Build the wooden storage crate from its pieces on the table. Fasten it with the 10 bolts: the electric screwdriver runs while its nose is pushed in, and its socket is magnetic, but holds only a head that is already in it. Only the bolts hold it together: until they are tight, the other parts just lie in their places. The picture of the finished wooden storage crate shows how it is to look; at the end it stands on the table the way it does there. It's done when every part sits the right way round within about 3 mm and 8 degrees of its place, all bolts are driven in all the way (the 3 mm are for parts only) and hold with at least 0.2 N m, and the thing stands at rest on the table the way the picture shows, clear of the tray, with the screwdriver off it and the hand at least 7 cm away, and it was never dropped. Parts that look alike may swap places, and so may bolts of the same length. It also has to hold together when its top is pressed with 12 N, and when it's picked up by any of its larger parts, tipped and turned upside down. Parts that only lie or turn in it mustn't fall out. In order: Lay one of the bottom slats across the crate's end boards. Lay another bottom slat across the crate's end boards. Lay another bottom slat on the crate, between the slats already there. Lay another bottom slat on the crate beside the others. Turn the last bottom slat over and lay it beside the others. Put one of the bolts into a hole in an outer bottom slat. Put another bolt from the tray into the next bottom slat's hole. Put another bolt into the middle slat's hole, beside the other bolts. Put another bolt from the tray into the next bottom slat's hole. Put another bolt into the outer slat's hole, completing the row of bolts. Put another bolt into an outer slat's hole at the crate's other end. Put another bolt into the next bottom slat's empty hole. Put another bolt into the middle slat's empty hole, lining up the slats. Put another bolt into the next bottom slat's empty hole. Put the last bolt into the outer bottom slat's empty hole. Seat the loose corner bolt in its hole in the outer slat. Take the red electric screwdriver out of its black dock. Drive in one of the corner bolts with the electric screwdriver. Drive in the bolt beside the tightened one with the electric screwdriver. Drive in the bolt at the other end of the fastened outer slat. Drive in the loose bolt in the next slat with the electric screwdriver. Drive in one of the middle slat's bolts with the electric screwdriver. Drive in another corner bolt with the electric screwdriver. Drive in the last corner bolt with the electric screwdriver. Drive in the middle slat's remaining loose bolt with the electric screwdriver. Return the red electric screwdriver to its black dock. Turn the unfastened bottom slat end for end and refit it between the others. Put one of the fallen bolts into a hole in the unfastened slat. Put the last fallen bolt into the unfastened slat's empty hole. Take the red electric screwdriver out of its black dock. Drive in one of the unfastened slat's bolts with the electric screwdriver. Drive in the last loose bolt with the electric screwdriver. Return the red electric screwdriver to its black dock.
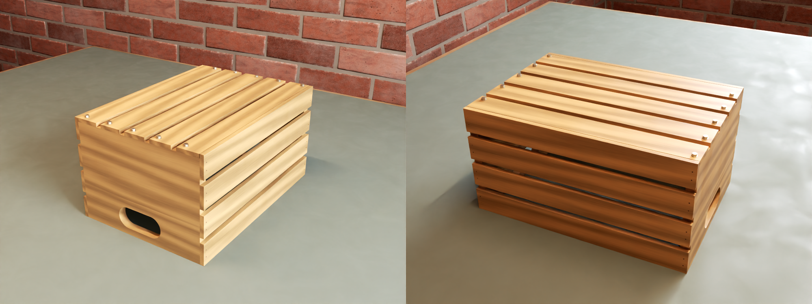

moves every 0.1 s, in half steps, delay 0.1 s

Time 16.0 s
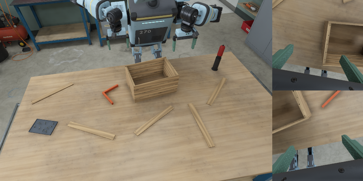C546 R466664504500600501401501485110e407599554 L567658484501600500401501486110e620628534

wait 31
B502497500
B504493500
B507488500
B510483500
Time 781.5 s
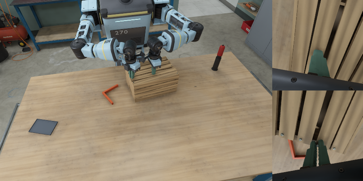C546 R486691463498600501574502433006e412646478 L521693469500600498471502596000e588644510

hold
hold
hold
R502510498502500500514
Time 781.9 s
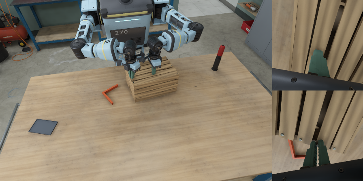C546 R486691463498600501574502433006e412646478 L521693469500600498471502596000e588644510

R502510498502500500508
hold
hold
R502508496 L500540500
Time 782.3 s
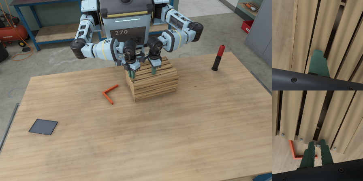C546 R486691463498600502574502432014e412646478 L521693469500600498471502596000e588644510

R502506496 L500534500
R504504496 L500528500
R504502496 L500520500
R502498496500502500500 L500512500
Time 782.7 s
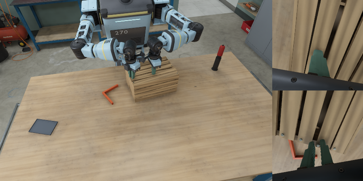C546 R486691463498600502574503432014e412646478 L521693469500600498471501596000e588644509

R502492496500512500500 L500506500
R502486498500522500500 L500498500
R500484500500530500500 L500488498
R500486500500534500500 L498482500
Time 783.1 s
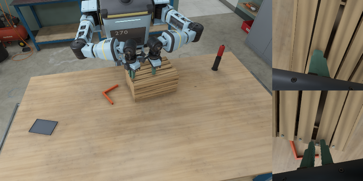C546 R487690462498600502567503426014e413645478 L521692469500600499471501596000e587644509

R500490500500536500500 L498484500
R502494500502536500500 L500486500
R502498498502536500500 L502492500
R500500498500532500500 L500496500
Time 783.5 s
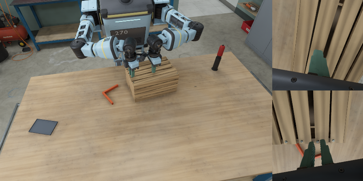C546 R487687462499600502545503411014e413644478 L521688469500600499471501596000e587642509

R500500500500520500500
hold
hold
hold
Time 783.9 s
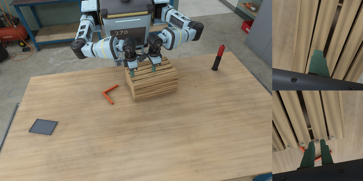C546 R487686462499600503530503405014e413644478 L521688469500600499471501596000e587641509

hold
hold
hold
hold
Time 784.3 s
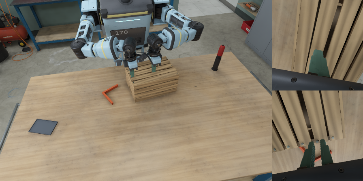C546 R487686462499600503530503405014e413644478 L521688469500600499471501596000e587642509

hold
hold
hold
R500502500
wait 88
R492496499500500500538 L509494505500500500540
R476486499 L525486511500500500540
R453478497e456484503 L551480520500500500540
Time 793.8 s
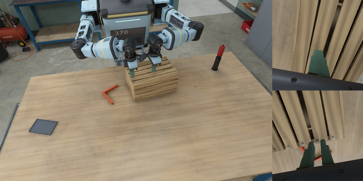C546 R487686462499600503530503405022e412645478 L522687470500600499471501596004e588641509

R429478494 L578478531500500500533
R412478492498500500500e417476512 L593478537
R407480493e411468516 L597480541
R405476493 L595476541
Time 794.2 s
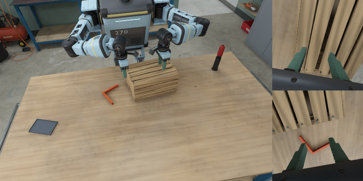C546 R472682461499600502530502405052e399641480 L537683476500600499471501596052e600639520

R405478493 L596476543e560482580
R404478491 L595476541
R404478491e426488537 L597476539
R404478491 L597478539
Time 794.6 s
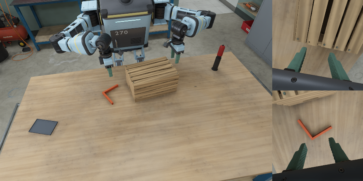C546 R451677459499600502530502405052e380638485 L559678485500600499471501596052e614637538

R404480491 L595480541
R407484493 L593482541
R411480492 L593480539
R425482493498500500500 L581484535
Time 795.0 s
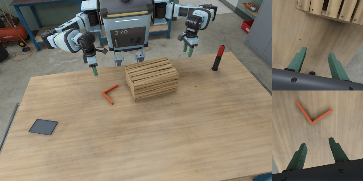C546 R430672457500600502530502405052e365636495 L580673494500600499471501596052e622634557

R445488496 L559488523
R468494498 L534492512
R488498497 L515496504
R498500498
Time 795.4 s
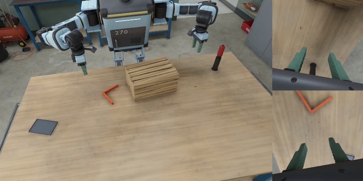C546 R418669456500600501530501405052e358635501 L593670500500600499471501596052e624634568

hold
hold
B500502500
B500506500
B500513500
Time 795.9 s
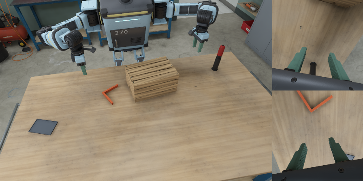C546 R417669456500600501530501405052e358635501 L594670500500600499471501596052e624634569

B500521500
B500527500
B500530501
B500532501
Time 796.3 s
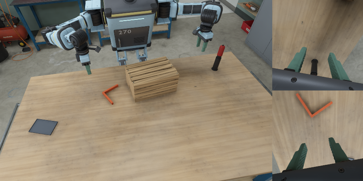C546 R425669457500600501530501405052e366635502 L602670501500600499471501596052e632634570

B500531500
B500529500
B500525500
B500519500
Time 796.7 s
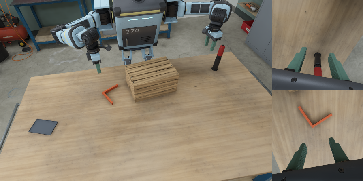C546 R439669459499600501531501405052e380635504 L616670503500600499471501596052e646634572

B500512500
hold
hold
hold
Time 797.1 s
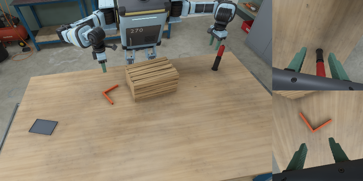C546 R446669460499600501531501405052e386635505 L622670504500600499471501596052e652634573

hold
hold
hold
hold
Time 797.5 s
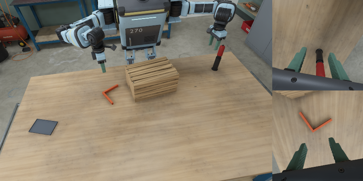C546 R445669460499600501531501405052e386635505 L622670504500600499471501596052e651634573

hold
hold
hold
hold
R500500500500500500496
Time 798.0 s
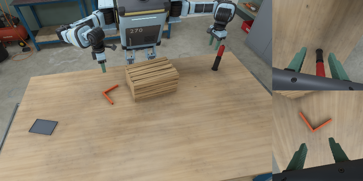C546 R445669460499600501531501405052e386635505 L622670504500600499471501596052e652634573

R514504500
R536510502
R565518503
R589522504
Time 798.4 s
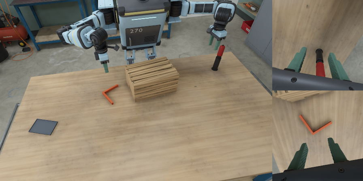C546 R450671460499600501530501405048e388635503 L622670504500600499471501596052e652634573

R601526504
R603526504500500502500e573506453
R603526506
R605526506
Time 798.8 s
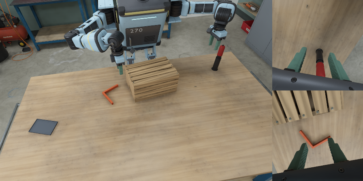C546 R472676461498600501531502405048e402638493 L622670504500600499471501596052e652633573

R599528507
R593526505
R569530502498502500500
R536534502
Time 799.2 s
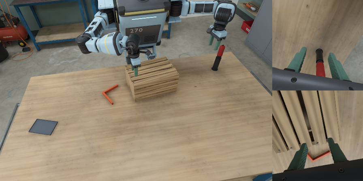C546 R494682462498600501530502405048e420641485 L622670504500600499471501596052e652633573

R512526501e508506497
R502512500
hold
hold
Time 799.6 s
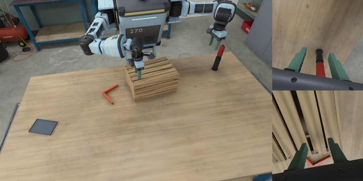C546 R496687462498600501530501404048e424642484 L622670504500600499471501596052e652634573

hold
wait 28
R498506500
R498520500
R498530498500500498500
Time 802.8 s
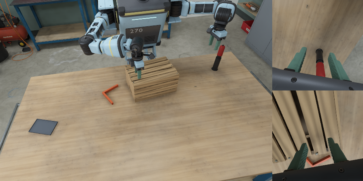C546 R496687462498600500530501405048e424643484 L622670504500600499471501596052e652634573

R498522498
R500510500
R500506500
R500504500
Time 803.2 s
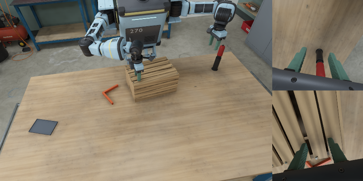C546 R496692462499600500530501404048e423645485 L622670504500600499471501596052e652634573

R500502500
R500500500500500500460
R500500500500500500460
R500500500500500500460
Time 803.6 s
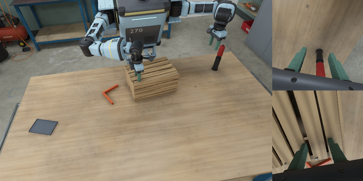C546 R496692462499600500530501405047e423645485 L622670504500600499471501596052e652634573

R500500500500500500490
R500500500500500500490
R500500500500500500490
hold
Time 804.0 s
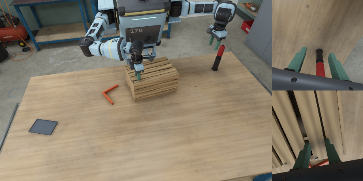C546 R496692462499600500530501405033e423645485 L622670504500600499471501596052e652634573

hold
hold
hold
hold
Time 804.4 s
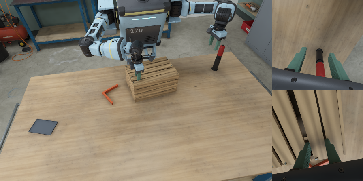C546 R496692462499600500530501405033e423645485 L622670504500600499471501596052e652634573

hold
hold
hold
hold
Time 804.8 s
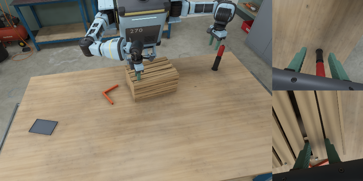C546 R496692462499600500530501405033e423645485 L622670504500600499471501596052e652634573

hold
hold
R500498500
R500496500
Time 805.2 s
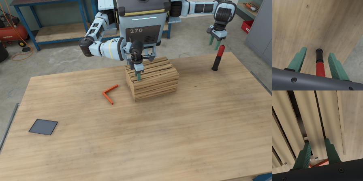C546 R496692462499600500530501405033e423645485 L622670504500600499471501596052e652634573

hold
R500492500
R500490500
R500488500
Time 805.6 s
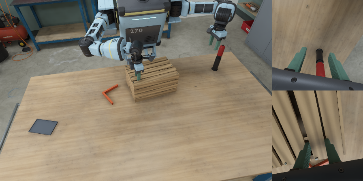C546 R496692462499600500530501405033e423645485 L622670504500600499471501596052e652634573

R500490500
R502492500
R502492500
R500494500
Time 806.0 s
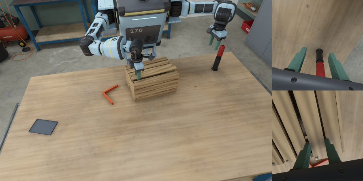C546 R496690462499600500530501405033e423644484 L622670504500600499471501596052e652634573

R500496500
hold
hold
hold
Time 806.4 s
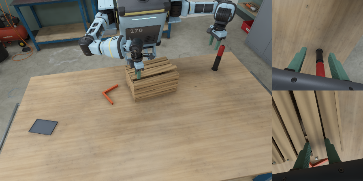C546 R496689462499600500530501405033e423644484 L622670504500600499471501596052e652634573

hold
hold
hold
hold
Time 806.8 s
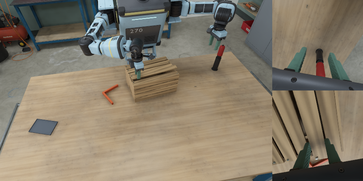C546 R496689462499600500530501405033e423644484 L622670504500600499471501596052e652634573

hold
hold
hold
hold
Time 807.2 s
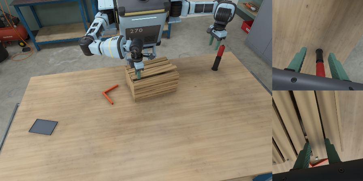C546 R496689462499600500530501405033e423644484 L622670504500600499471501596052e652634573

hold
hold
hold
hold
